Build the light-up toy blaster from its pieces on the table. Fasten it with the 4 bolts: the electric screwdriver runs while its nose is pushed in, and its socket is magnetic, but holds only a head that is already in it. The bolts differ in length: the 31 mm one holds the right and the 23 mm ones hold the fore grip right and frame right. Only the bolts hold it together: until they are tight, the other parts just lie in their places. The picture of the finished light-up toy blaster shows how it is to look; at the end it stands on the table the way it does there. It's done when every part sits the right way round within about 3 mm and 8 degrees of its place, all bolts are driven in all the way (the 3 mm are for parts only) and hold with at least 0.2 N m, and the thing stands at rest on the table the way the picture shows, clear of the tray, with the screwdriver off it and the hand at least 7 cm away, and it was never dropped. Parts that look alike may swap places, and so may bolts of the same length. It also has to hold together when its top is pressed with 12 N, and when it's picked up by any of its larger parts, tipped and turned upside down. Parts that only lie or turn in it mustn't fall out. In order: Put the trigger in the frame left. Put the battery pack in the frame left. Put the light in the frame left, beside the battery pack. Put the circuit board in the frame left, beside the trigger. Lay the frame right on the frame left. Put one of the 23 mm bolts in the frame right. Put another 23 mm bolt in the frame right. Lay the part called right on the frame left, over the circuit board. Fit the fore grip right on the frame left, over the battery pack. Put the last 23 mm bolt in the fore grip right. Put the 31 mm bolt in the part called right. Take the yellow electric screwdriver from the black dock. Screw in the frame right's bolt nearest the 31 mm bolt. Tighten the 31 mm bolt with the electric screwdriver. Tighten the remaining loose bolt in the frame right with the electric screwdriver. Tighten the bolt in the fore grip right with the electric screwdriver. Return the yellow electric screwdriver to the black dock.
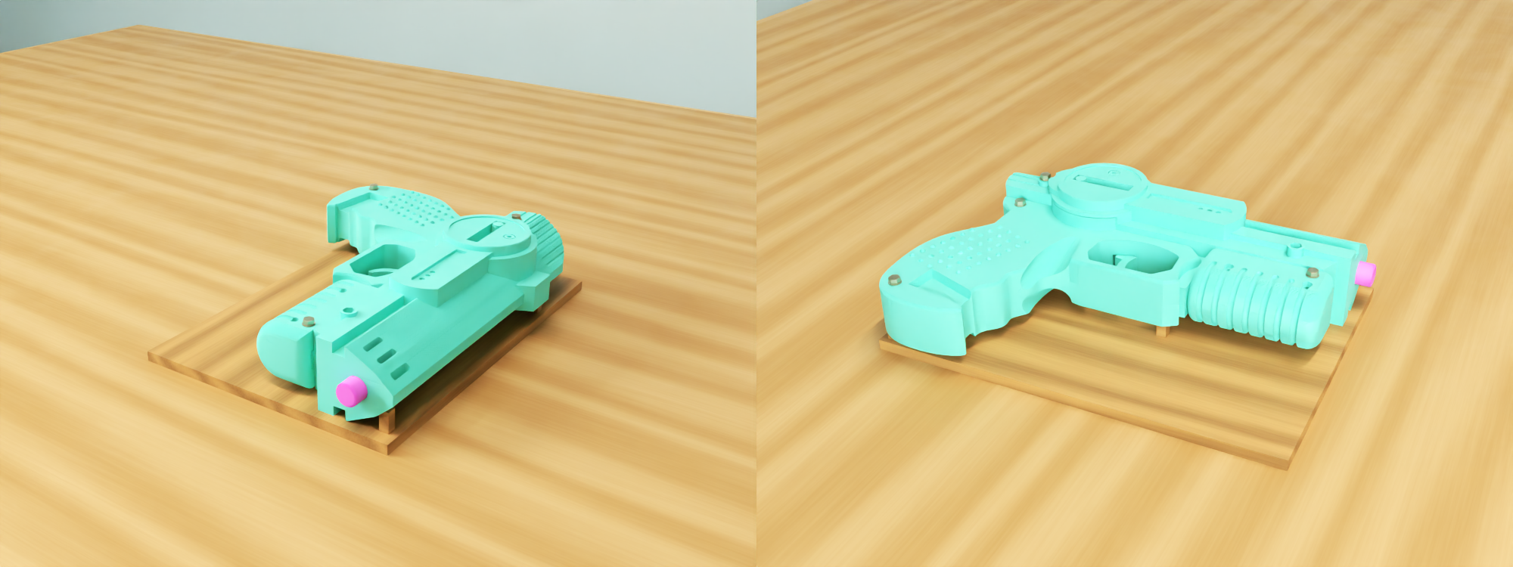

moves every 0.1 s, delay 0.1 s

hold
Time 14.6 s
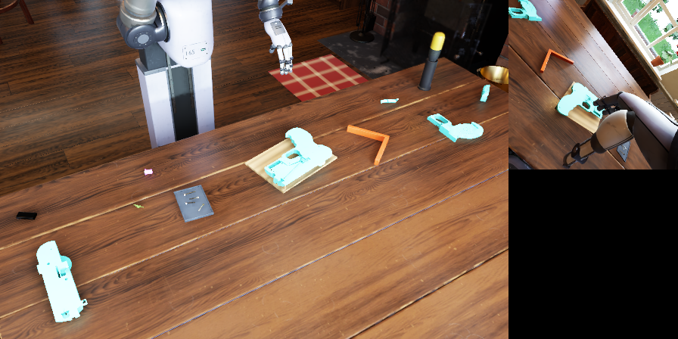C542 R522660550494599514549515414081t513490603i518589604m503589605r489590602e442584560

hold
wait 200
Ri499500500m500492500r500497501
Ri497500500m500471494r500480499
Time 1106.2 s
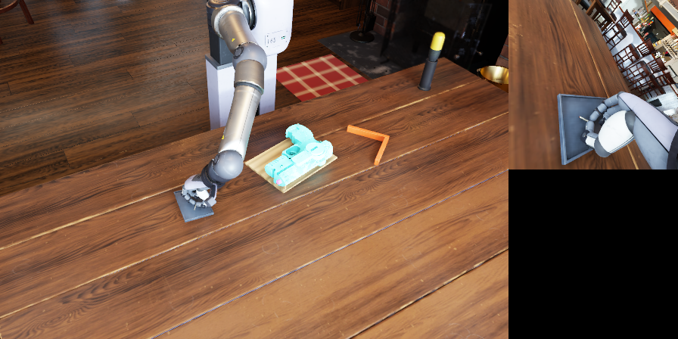C542 R463721464499600502411498545000t515532589i516547590m506537559r492534553e500643520

Rr500500498
R500500501t500503499i501497499m500500497r500500498
Rr500500498
Rm500500498r500501498
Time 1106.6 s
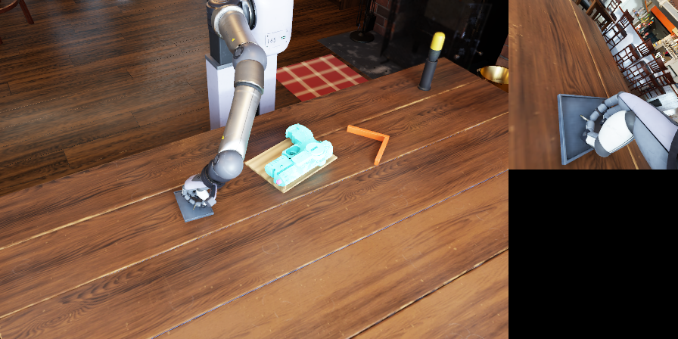C542 R463721464499600502411498545000t515533589i516547590m506537556r492534550e500643520

Rt500501500i500498500m500501498
Rm500501500r500501499
hold
Rt500502500m500500501
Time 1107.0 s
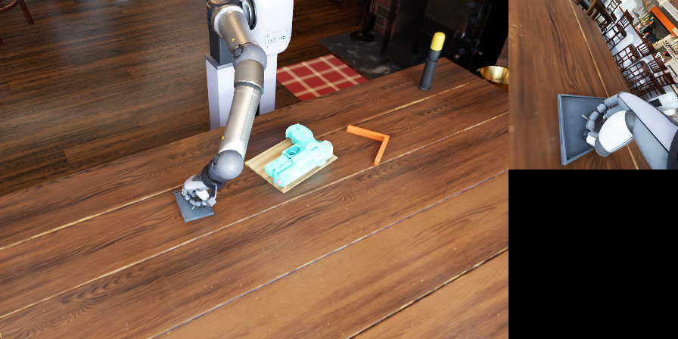C542 R463721464499600502411498545000t515533589i516545590m506538553r492535548e500643520

Rr500500501
hold
Ri500498499
hold
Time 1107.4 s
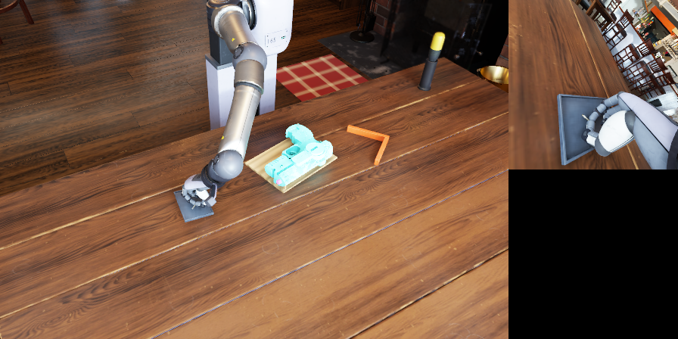C542 R463721464499600502411498545000t515534589i516545590m506538554r492535549e500643520

Rm500500501
hold
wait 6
R501499501
R501498501
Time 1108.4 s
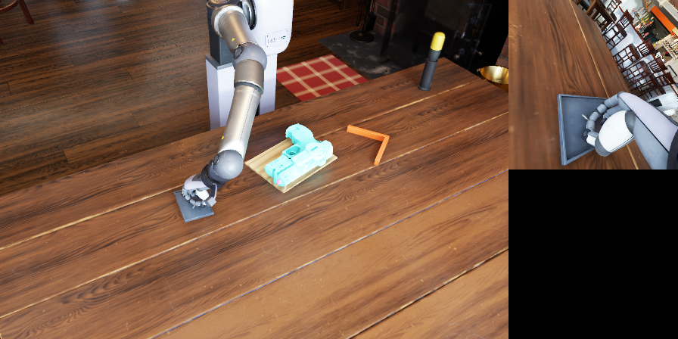C542 R463721464499600502411498545000t515534589i516545590m506538555r492535549e500643520

R500495501t500502499
R500492501t500503499i500497499e498492499
R500487501m500500499r500500499
R500483501r500501499
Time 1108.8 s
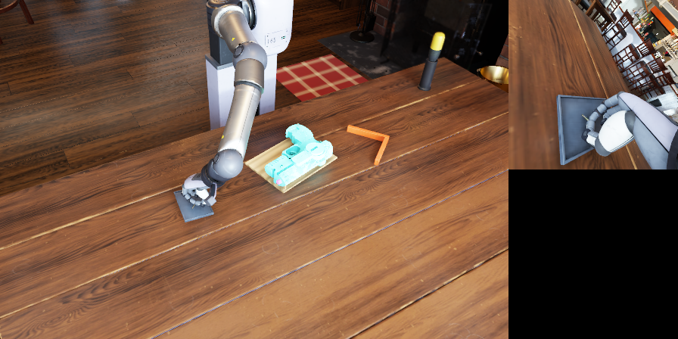C542 R463720464499600502411498545000t515534589i516545591m506538555r492535549e500642520

R499478501t501504498i501496498m500500498
R500474501r500501499
R500472501
R501475502t500504498
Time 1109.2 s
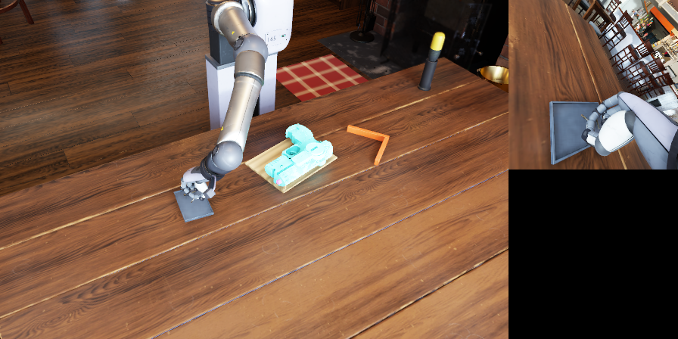C542 R463713463499600502411499545000t515534589i516545591m506538553r492536548e501636520

R501483502
hold
hold
hold
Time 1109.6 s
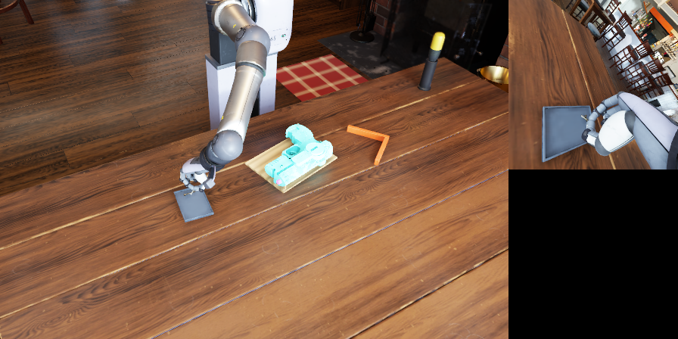C542 R463707464499600502411499545000t515534589i516545591m506538553r492537547e502632521

hold
R500499501
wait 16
Rt501504498
hold
hold
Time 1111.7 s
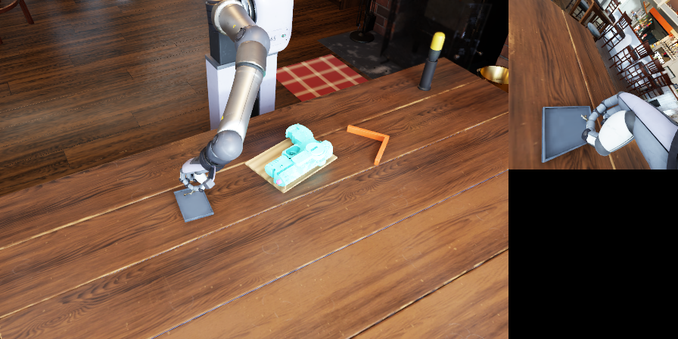C542 R463707464499600502411498545000t515534589i516545591m506538553r492537547e502632521

hold
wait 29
R501494501
R501483501
R506474503502503499500
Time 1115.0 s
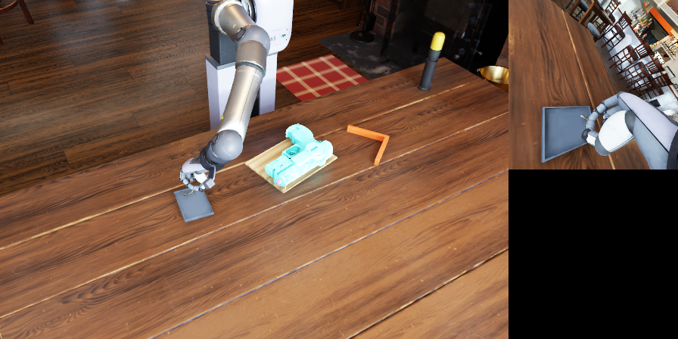C542 R463706464499600502411498545000t515534589i516545591m506538553r492537547e502632521

R516472508505508497500
R526477512507513495500
R531486516508517494500
R534493517509519493500
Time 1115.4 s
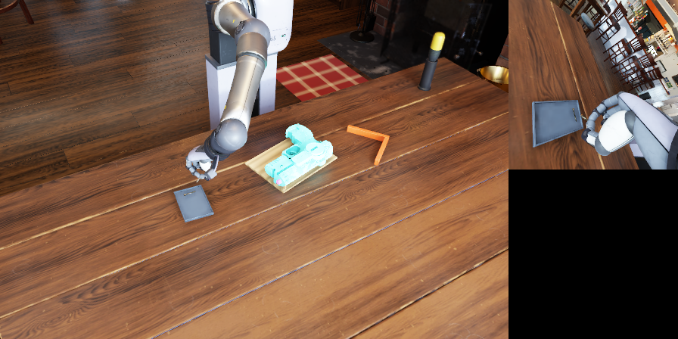C542 R470698466503600507416499554000t515534589i516545591m506538553r492537547e502628522

R535497518510519492500
R536498519509519491500
R536497519508519490500
R535495519508520490500
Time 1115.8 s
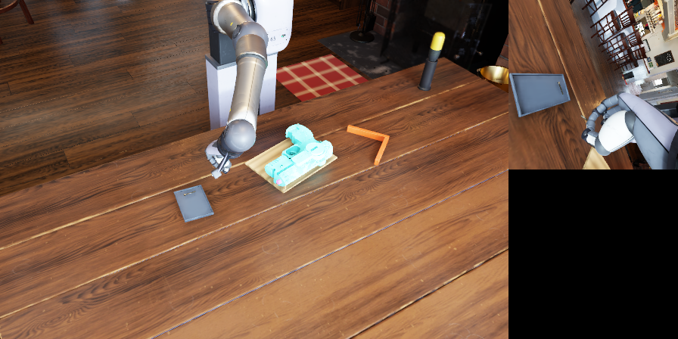C542 R482697473516598516431500572000t515534589i516545591m506538553r492537547e500629521

R534495518507520489500
R534496518507520489500
R534497518506519489500
R535497519505519488500
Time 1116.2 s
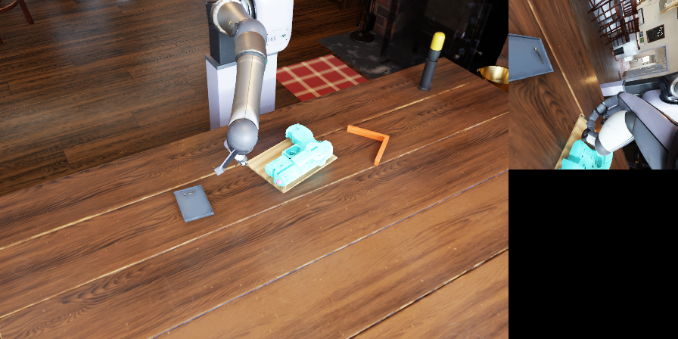C542 R496695479532593518450500587000t515534589i516545591m506538553r492537547e500627521

R535497520504519488500
R535496521504520488500
R535496521503519488500
R535496520503519488500
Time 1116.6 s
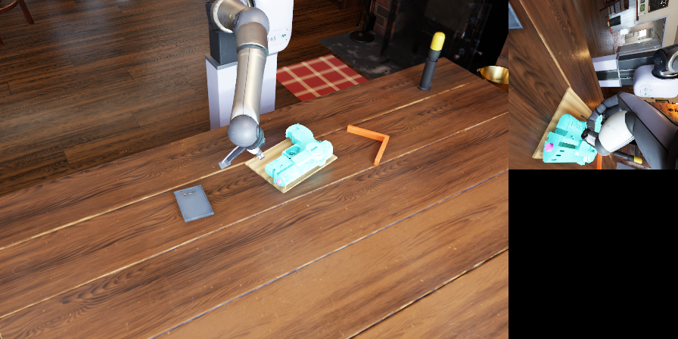C542 R509694486549586513472501596000t515534589i516545591m506538553r492537547e501621523

R533496518502518489500
R529497516502516490500
R524498514501513491500
R519498512500511493500
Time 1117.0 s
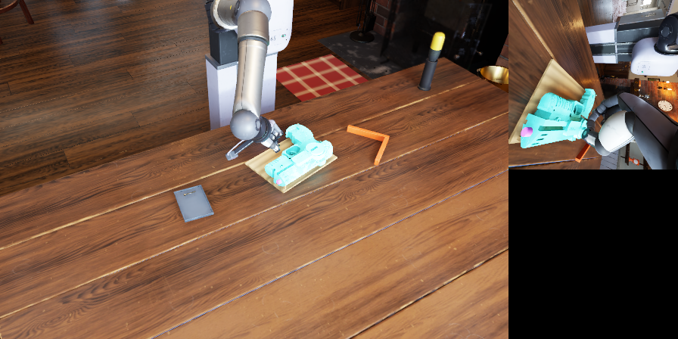C542 R521693492562578503494501600000t515534589i516545591m506538553r492537547e502613526

R515499510500508495500
R511498507500506496500e504495504
hold
hold
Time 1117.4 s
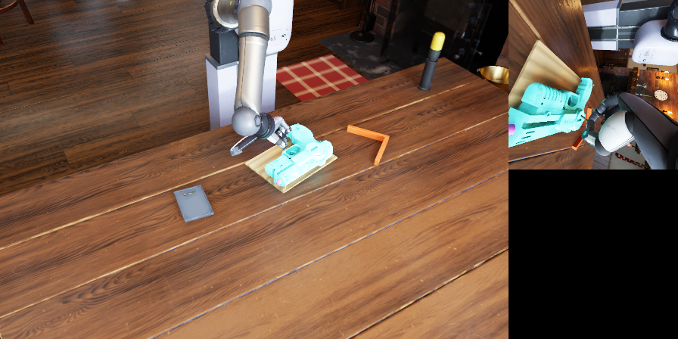C542 R526693495567574497504501600000t515534589i516545591m506538553r492537547e502610528

R500499501500500500500
hold
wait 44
R498504499500500499500
R492513496500500497500t501504498
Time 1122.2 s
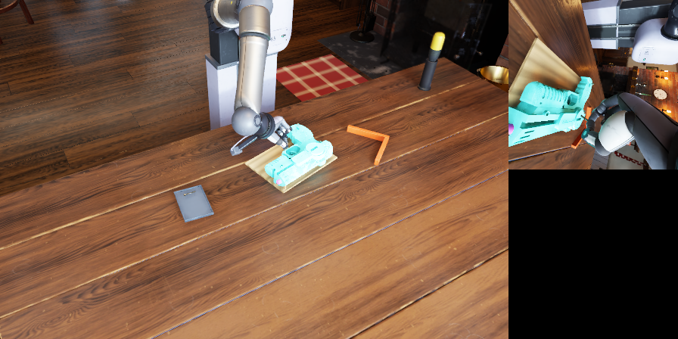C542 R527693495567574497504501600000t515534589i516545591m506538553r492537547e503610528

R487520493500500495500
R486523492500501495500
R489521493500501496500
R492518496500500497500
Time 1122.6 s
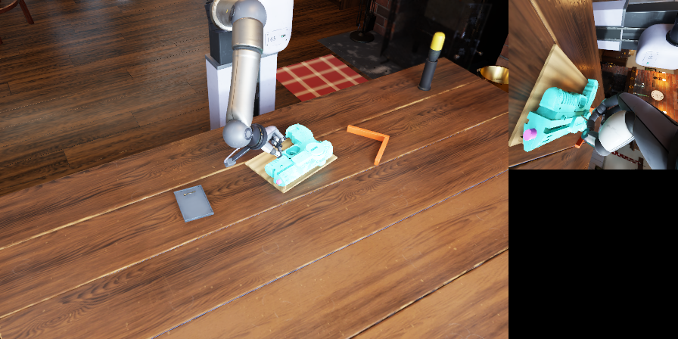C542 R522700492571570497504500600000t515534589i516545591m506538553r492537547e499616524

R495515498499500498500
R497512499
R499508500
hold
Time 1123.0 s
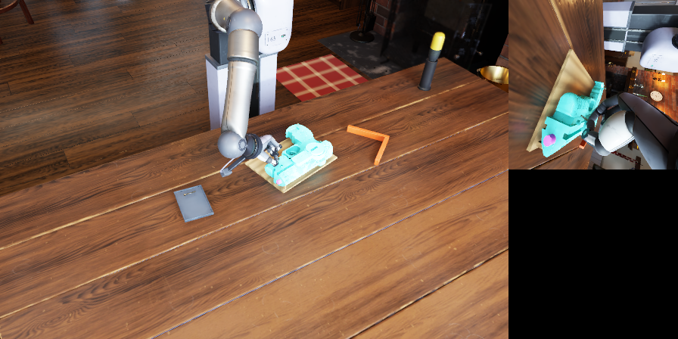C542 R521705491573569497504500600000t515534589i516545591m506538553r492537547e496621522

hold
hold
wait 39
Ri500497499
hold
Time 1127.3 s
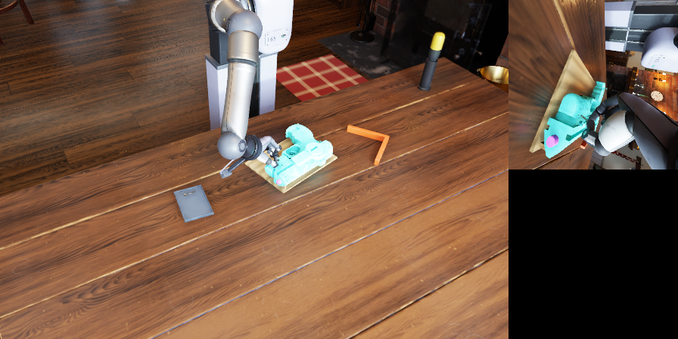C542 R521706491573569496505500600000t515534589i516545591m506538553r492537547e496622522

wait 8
R500500501
hold
R500501501
hold
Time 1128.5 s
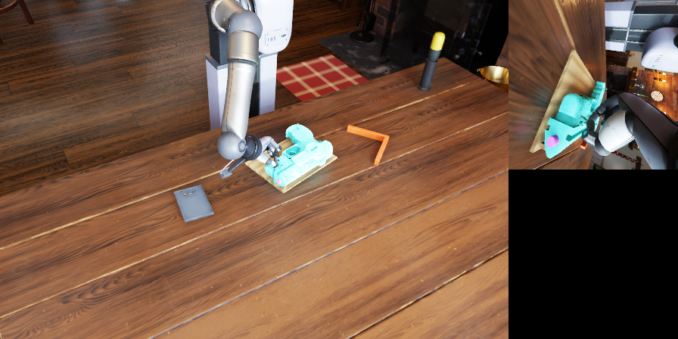C542 R521706491573569496505500600000t515534590i516545591m506538553r492537547e496622522

R501501501
hold
hold
hold
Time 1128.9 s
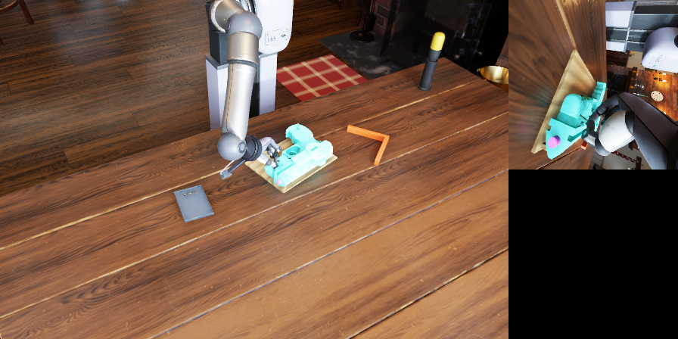C542 R521707491573569496505500600000t515534590i516545591m506538553r492537547e496623521

Ri501497498
hold
hold
hold
